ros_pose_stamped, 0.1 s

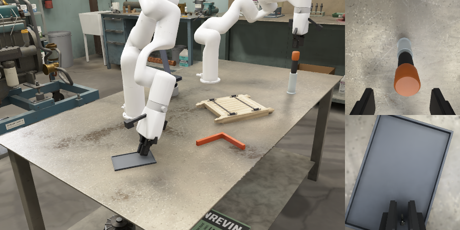R 356 -586 33, -12 -39 -91, -96 29 0, 12. L 556 384 271, 0 0 -100, -2 -100 0, 62. Camera 1088 -1303 596, -58 71 -39, 78 62 -3
right_pose: {position: {x: 0.3563, y: -0.5856, z: 0.0329}, orientation: {x: 0.585, y: -0.784, z: 0.123, w: 0.168}}
right_gripper: {position: 0.0120}
left_pose: {position: {x: 0.5556, y: 0.3836, z: 0.2711}, orientation: {x: 1.000, y: -0.009, z: 0.000, w: 0.002}}
left_gripper: {position: 0.0619}

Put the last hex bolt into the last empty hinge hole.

right_pose: {position: {x: 0.3558, y: -0.5845, z: 0.0387}, orientation: {x: 0.583, y: -0.782, z: 0.132, w: 0.176}}
left_pose: {position: {x: 0.5556, y: 0.3835, z: 0.2711}, orientation: {x: 1.000, y: -0.009, z: 0.000, w: 0.002}}
